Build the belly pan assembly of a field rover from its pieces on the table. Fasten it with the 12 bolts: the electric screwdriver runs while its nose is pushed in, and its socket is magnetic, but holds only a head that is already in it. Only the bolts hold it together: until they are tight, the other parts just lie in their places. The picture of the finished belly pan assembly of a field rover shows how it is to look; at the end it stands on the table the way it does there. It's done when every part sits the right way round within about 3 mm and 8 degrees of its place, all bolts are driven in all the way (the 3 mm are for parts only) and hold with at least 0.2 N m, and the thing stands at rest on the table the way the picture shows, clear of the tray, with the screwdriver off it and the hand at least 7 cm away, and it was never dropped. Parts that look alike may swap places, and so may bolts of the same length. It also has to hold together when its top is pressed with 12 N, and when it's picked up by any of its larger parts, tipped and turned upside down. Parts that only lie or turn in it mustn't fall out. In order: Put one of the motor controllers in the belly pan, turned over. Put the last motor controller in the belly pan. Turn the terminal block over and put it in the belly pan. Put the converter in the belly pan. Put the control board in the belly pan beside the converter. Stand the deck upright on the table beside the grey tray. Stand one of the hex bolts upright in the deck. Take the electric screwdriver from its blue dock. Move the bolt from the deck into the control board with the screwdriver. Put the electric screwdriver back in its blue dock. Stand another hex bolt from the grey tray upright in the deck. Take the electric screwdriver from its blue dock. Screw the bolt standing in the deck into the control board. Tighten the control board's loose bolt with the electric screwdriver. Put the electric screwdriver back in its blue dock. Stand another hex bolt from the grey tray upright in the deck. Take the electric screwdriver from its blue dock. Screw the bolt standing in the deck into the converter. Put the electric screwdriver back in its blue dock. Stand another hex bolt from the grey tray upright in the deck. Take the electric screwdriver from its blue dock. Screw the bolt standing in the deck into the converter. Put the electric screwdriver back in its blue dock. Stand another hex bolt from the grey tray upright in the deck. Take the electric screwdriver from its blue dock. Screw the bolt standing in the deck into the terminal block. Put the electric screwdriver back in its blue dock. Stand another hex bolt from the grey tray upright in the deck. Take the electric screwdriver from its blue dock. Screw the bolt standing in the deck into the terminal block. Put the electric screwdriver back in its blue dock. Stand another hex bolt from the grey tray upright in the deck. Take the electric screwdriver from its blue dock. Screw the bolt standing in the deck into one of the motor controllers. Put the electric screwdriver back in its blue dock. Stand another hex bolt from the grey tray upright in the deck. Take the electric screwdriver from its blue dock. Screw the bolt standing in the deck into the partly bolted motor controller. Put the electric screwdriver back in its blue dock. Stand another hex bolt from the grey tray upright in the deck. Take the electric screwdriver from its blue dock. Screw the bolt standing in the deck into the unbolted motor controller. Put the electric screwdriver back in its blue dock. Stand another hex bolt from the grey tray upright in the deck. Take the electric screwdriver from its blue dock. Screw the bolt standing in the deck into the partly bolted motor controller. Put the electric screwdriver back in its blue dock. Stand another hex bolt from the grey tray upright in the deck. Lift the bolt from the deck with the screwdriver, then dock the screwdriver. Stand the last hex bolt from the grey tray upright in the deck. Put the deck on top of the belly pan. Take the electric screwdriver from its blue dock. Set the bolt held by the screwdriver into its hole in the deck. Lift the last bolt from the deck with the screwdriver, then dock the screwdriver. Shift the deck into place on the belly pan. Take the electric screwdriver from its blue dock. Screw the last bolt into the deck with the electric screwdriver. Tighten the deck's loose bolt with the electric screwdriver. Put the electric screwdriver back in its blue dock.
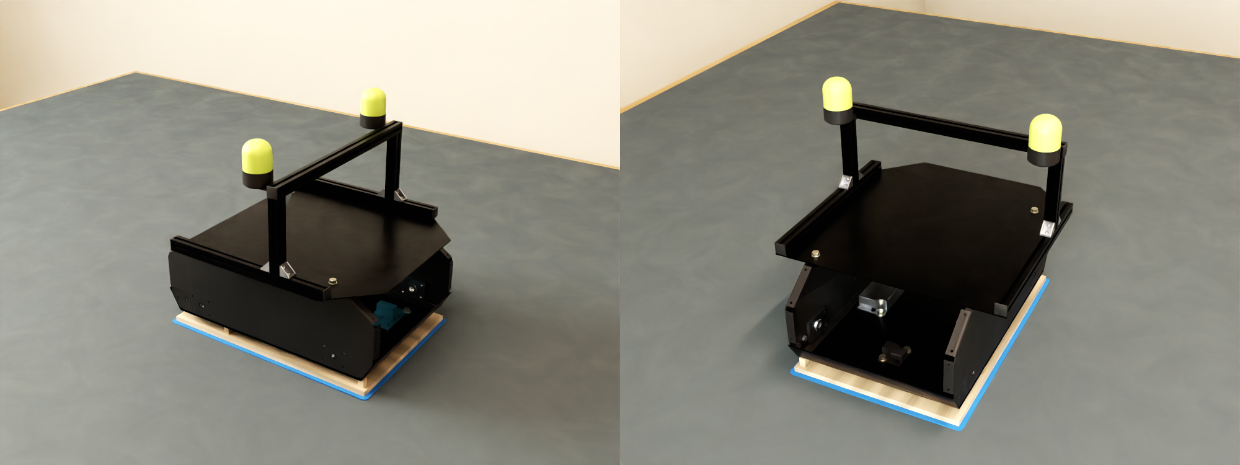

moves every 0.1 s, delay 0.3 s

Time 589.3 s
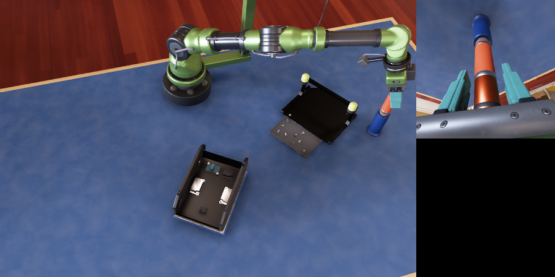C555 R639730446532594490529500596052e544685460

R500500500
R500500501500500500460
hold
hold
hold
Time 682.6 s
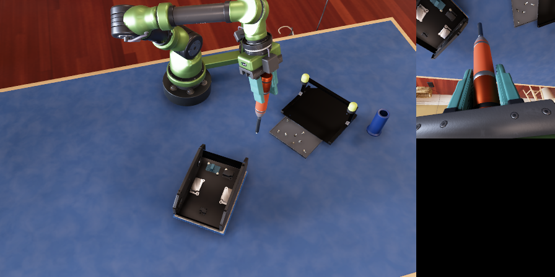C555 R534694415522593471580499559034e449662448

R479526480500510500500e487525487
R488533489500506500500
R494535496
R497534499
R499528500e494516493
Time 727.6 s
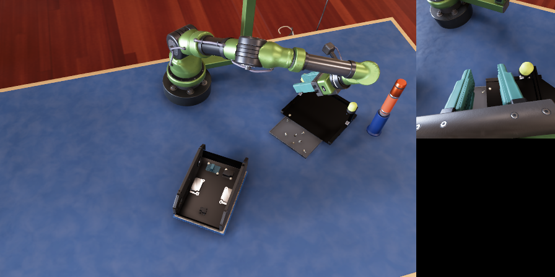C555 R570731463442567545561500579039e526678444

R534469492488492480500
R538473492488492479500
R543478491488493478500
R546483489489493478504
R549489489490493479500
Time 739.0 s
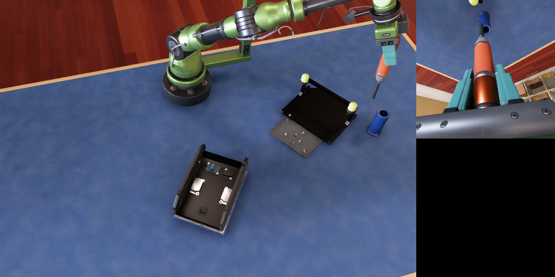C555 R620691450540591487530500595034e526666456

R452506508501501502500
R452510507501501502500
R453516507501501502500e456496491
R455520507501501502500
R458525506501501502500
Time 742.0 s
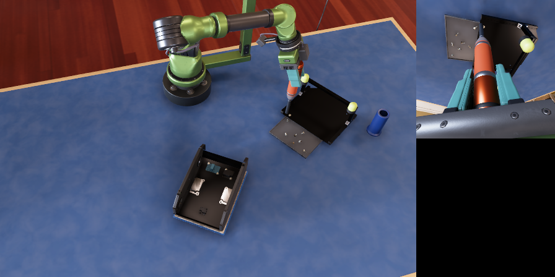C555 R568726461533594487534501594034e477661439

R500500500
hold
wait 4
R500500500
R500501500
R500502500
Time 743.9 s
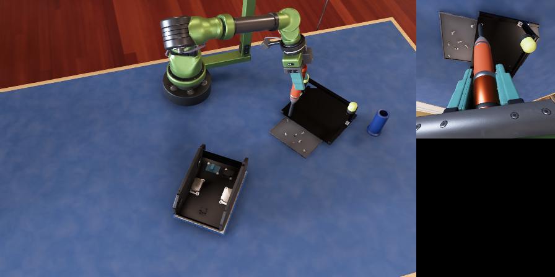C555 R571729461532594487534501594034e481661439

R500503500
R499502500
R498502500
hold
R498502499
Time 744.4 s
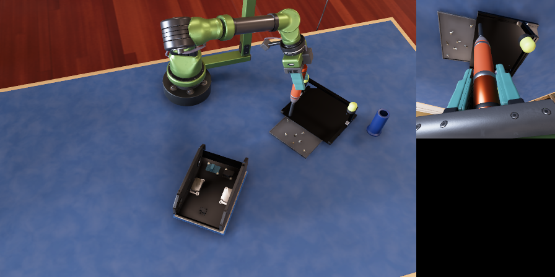C555 R571730461533593488534500594034e481662439

hold
R498503498
R499503499
hold
hold
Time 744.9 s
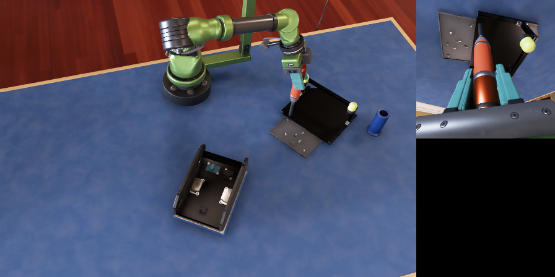C555 R571729461534593488534500594034e481662439

hold
R500500500
R500497500
R500493500
R499489500
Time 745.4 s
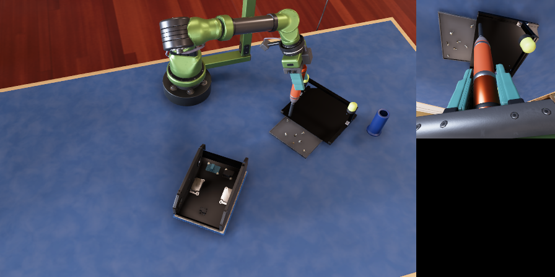C555 R571730461534593488534500594034e481662439

R492488500e491500500
R483489499
R476491498
R472493499
R480495500
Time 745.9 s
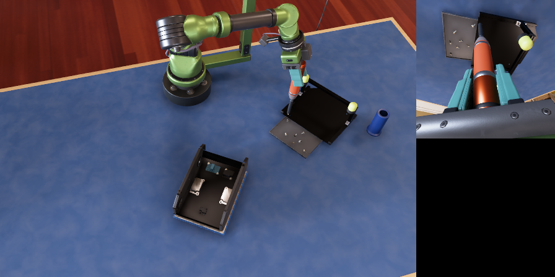C555 R569726461533594487534501594034e479661439

hold
hold
hold
hold
hold
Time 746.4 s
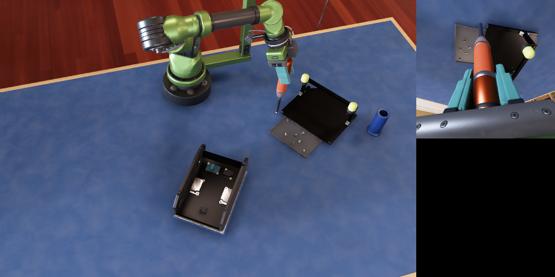C555 R559723461533594487534501594034e468662440

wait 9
R500498500
R499494498
R498488495500501500500
R497480489500504500500
R496474481500507500500
R493473472500509500500
R490475465500511500500e487499506
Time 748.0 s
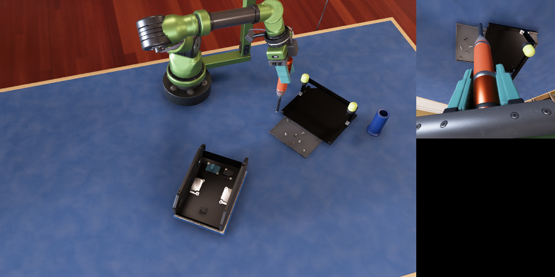C555 R559720460533594487535501594034e467662440

R488477461500512500500
R486479459500513500500
R484482459500513500500
R483484459500513500500
R481486459500514500500
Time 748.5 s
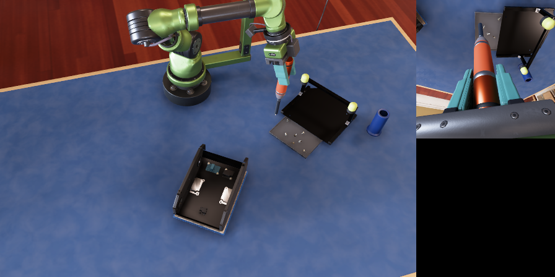C555 R554707444530594482551500586034e460661444

R479488459499514500500e492500505
R477489459499513500500
R476490460500513500500
R475492461500513500500
R473494462500513500500
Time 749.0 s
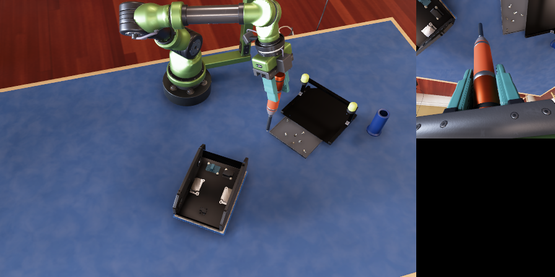C555 R544698421524594475571500570034e455659448

R471495463499513500500
R469497464499513500500e493503501
R468499465500512500500
R466501465500512500500
R466502467500512500500
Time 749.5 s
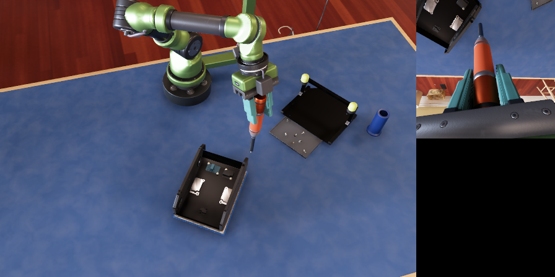C555 R529695399517594470586500550034e452659451

R466503470500512500500e494505498
R464505472499512500500
R464509474499512500500
R467514476500511500500
R473521481500508500500e490512494
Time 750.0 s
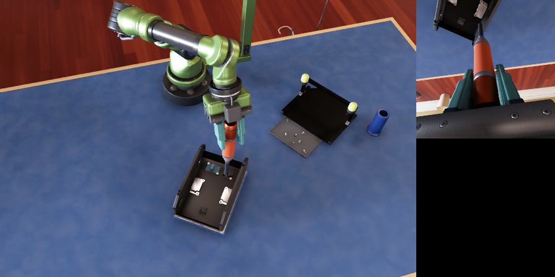C555 R511696381510594467596500529034e449661450

R483528488500505500500
R492533495500503500500
R497534499
R499532501e490514495
R500524501
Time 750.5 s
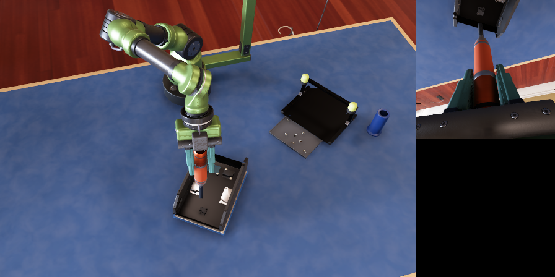C555 R495706369505594465599500512034e443666448

R501514501
R500506501
hold
hold
hold
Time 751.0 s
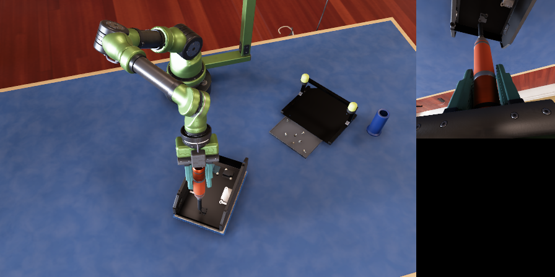C555 R494721369504594465599500511034e439672446

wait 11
R500501500
R500504499
R500506499
R500505499
R500504500
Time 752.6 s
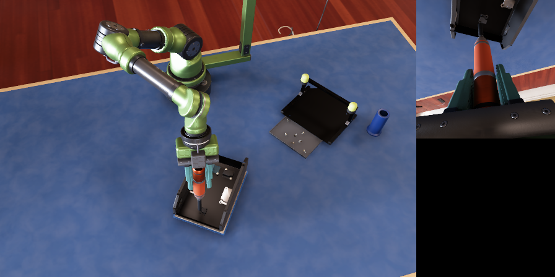C555 R494722369504594465599500511034e439672446

R500503500
R500502500
R501502500
R501502500
R500501500
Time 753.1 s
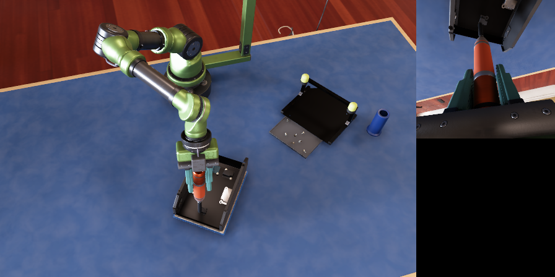C555 R494725369504594465599500511034e438673445

hold
R500500499
hold
hold
R500499500
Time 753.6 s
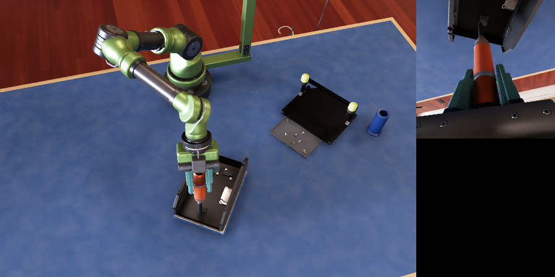C555 R494726369504594465599500511034e438674445

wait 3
R500500500
R500501501
hold
R499501500
hold
R500501499
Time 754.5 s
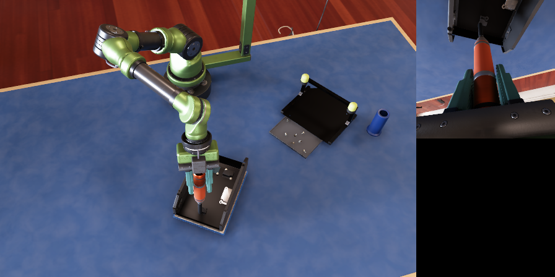C555 R494726368504594465599500511034e438674445

hold
R501502500
R501502500
R501501500
hold
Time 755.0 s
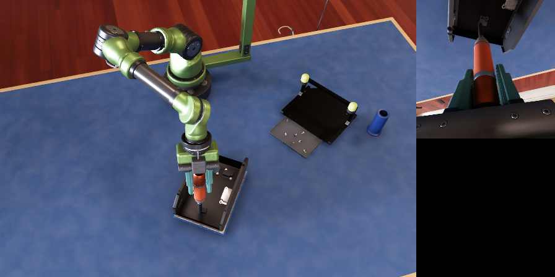C555 R494726368504594465599500511034e438674445

hold
R500502501
hold
R500501500
hold
hold
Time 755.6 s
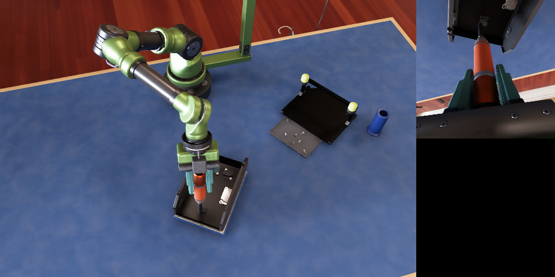C555 R495726369504594465599500511034e438674445

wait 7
R500502500
R500503500
R500505500
R500505500
R499505500
hold
R499503499
R500503499
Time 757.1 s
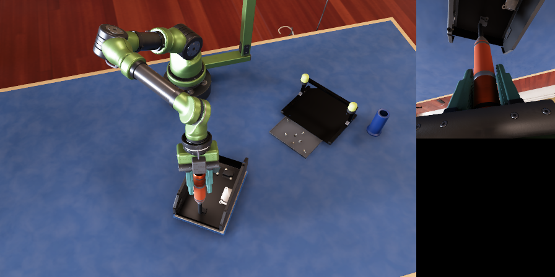C555 R495727369504594465599500511034e438674445

hold
R501504499
hold
R501503500
hold
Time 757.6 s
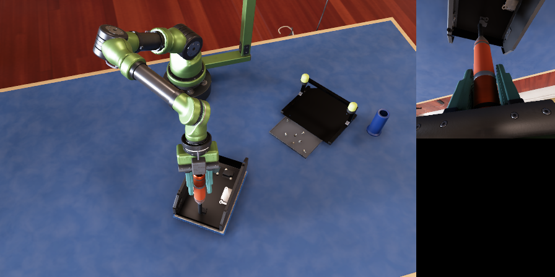C555 R494727368504594466599499511034e438674445

R500504501
hold
R500504500
R500504499
hold
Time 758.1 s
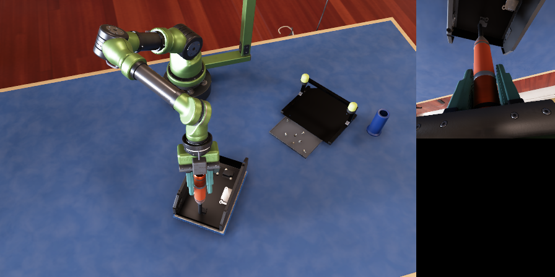C555 R495727369504594465599500511034e438674445

hold
hold
hold
hold
hold
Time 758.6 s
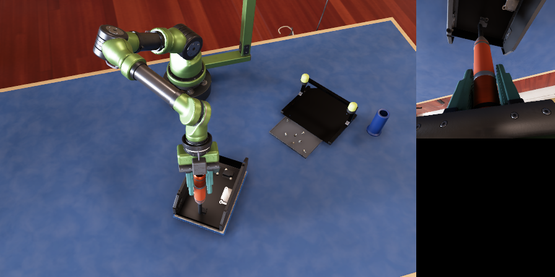C555 R495728369504594465599500511034e438674444

hold
hold
hold
hold
hold
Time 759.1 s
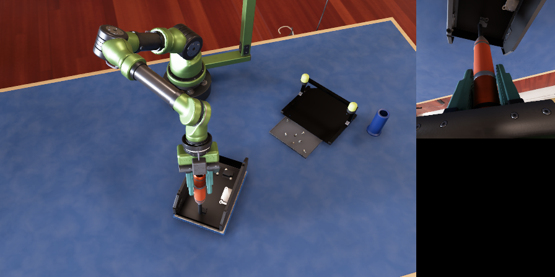C555 R495728369504594465599500511034e438674444

hold
hold
hold
hold
hold
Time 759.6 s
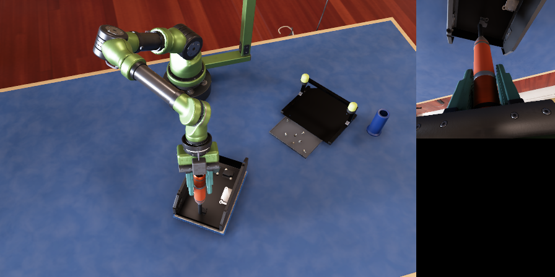C555 R495728369504594465599500511034e438674444

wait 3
R500502500
R500499500
R501496499e499502499
R500494499
R500492500
R500492500
hold
hold
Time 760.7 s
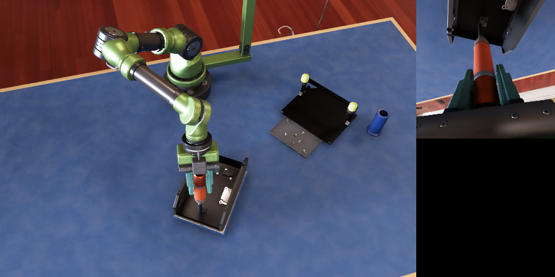C555 R495726368504594466599500511034e438675444

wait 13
R500496500
R501490500
R501481501
R500472502
R500465501
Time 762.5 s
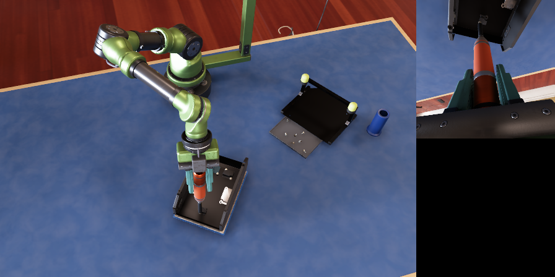C555 R495724368504594465599500511034e438674445

R501462501e510487505
R508466501500498500500
R517474502499496500500
R528483502499494500500
R539492502499491500500
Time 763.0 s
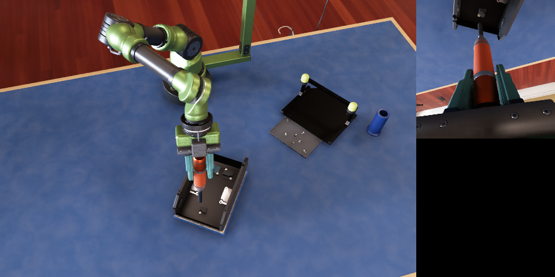C555 R495707369504594465599500511034e443667448

R545498504499490500500e520502485
R547500505499490499500
R547501508499489499500
R548500511499489500500
R548499512499490500500e524502489
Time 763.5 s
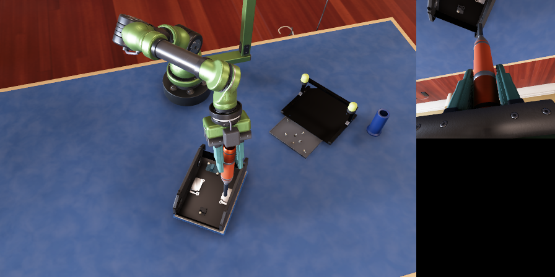C555 R512702370509593465597500524034e452665443

R547500513499490499500
R546500514500490499500
R545499516500490499500
R544499518499490499500e525503493
R544499520499490500500
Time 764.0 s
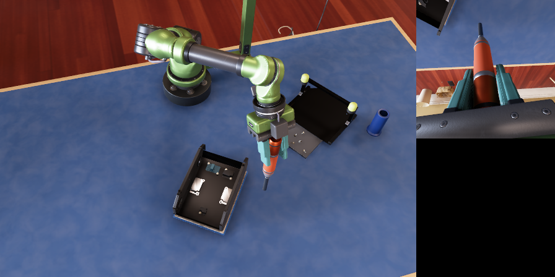C555 R538702376516593466590500543034e465666437

R544500521499490500500
R544500520499490499500e528504496
R543500521499490499500
R543499524500490499500
R542499526500490499500
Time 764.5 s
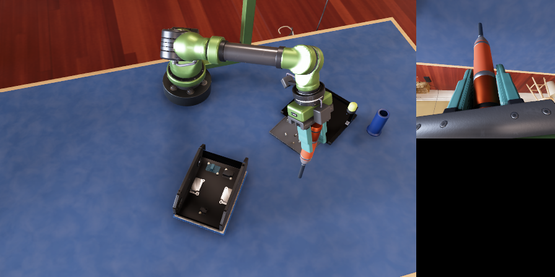C555 R563702386523592469580500559034e480666434

R541499528499491499500e529505502
R540499529499491499500
R539499529500490499500
R538498529500490499500
R537499530499491499500
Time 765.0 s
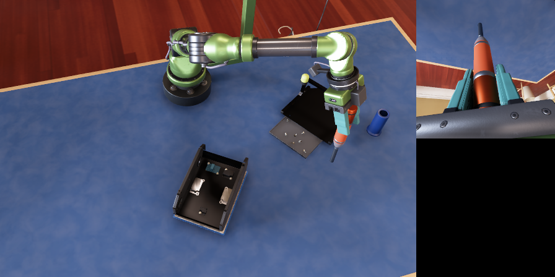C555 R589703401530592474567499574034e497669435

R537500531499491499500e530507510
R537500532499491499500
R535500533500490499500
R534500534500490499500
R532500535500491499500
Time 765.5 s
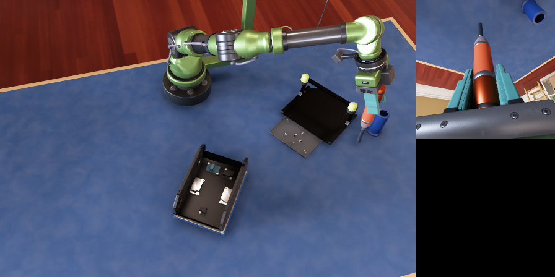C555 R610703418536591479552499585034e514672440

R531499536499491499500
R528500535499491499500
R526503532500492499500
R520510525500494499500
R512517516e508511500
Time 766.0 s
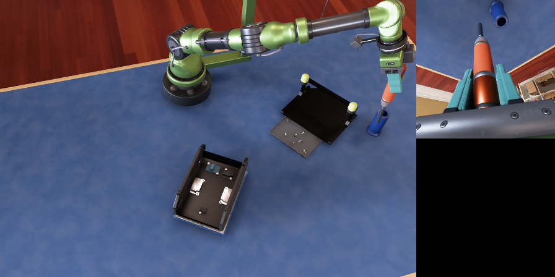C555 R628703437540590485536499593034e530675450

R507521507500499501500
R505522502501499502500
R505523500501499503500
R506522499501500504500
R505520498502500504500
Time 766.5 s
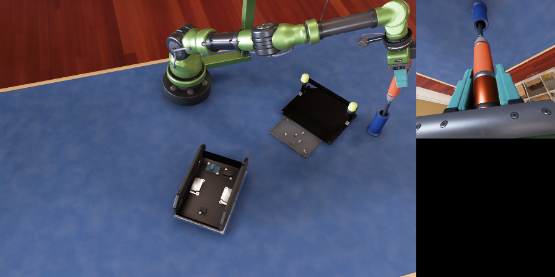C555 R636711447541591488529499596034e538680456

R504518498501500503500
R502515499500500502500
R501512500
R500510500
R500510500
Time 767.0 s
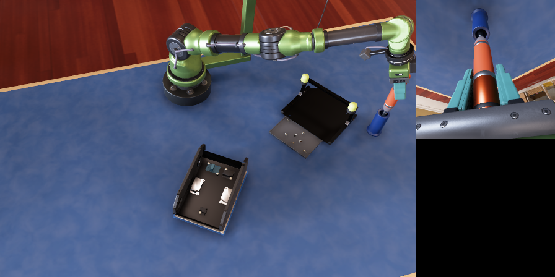C555 R639723446535593491528499596034e544687459

R500508500
R500505500
R500503499500500500500
hold
hold
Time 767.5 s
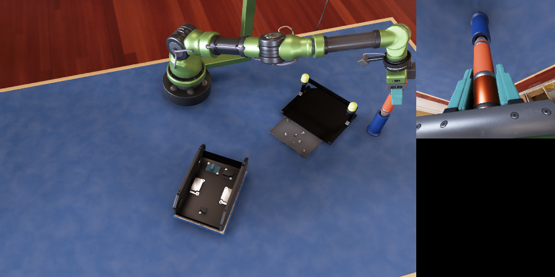C555 R639729446534593491528499596034e543689456

hold
hold
R501500499499500500518
hold
hold
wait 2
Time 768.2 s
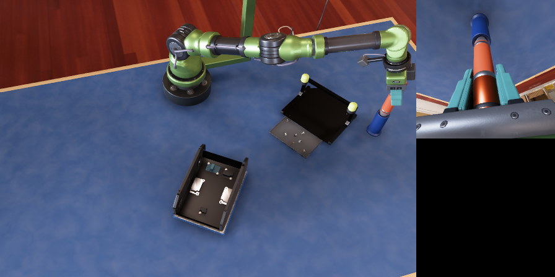C555 R639729446534594491528499596034e544690457

R500500500500500499500
R500499500
R500491501
R498482501
R494474503
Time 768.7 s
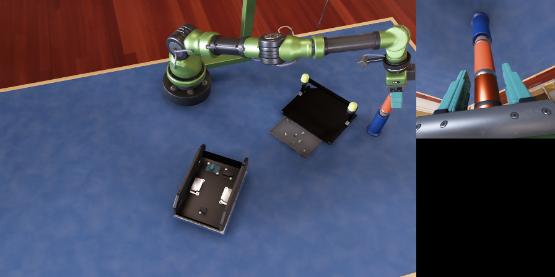C555 R639729446535593491529499596052e543689456

R491470504
R489470505e493486501
R488475504
R493486503
hold
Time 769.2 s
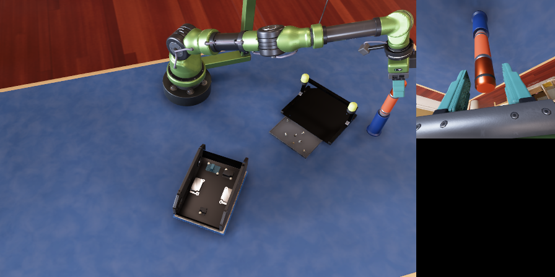C555 R637719447535593491528499596052e542684459

R500500500
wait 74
R500500500500500500503
R495504499500498501500
R489509498500495502496
R480517497501490503500
R470525497501485505494
